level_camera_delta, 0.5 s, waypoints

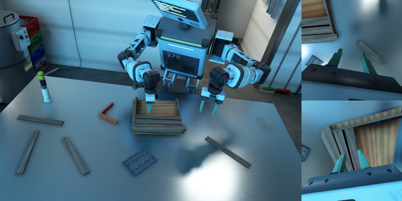R 50 831 964, 1 100 -1, -4 1 100, 36. L 352 752 878, -6 100 -8, 96 3 -28, 56. Base. Camera 937, 5 63 78, 100 -7 0

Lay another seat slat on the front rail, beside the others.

R500500500 L512587491507427500500
